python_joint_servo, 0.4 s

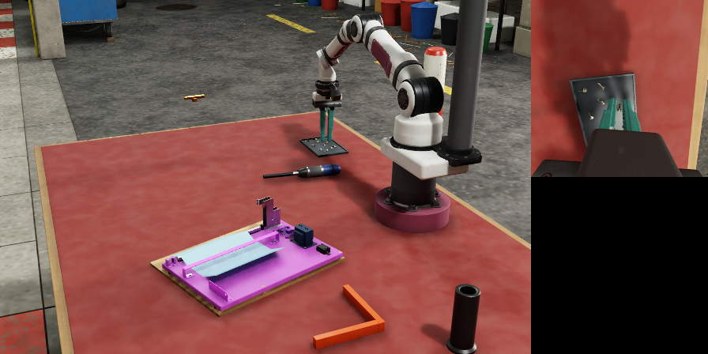R joints 93 65 58 -19 68 -9, -29 -535 781, 0 0 -100, -98 21 0, 9. Camera 795 1218 1456, -31 -87 -38, -94 34 -2
arm.servo_j([1.621, 1.130, 1.016, -0.326, 1.181, -0.159])
arm.gripper.move(0.009)

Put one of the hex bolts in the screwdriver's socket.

arm.servo_j([1.622, 1.141, 1.018, -0.321, 1.163, -0.155])
arm.gripper.move(0.010)
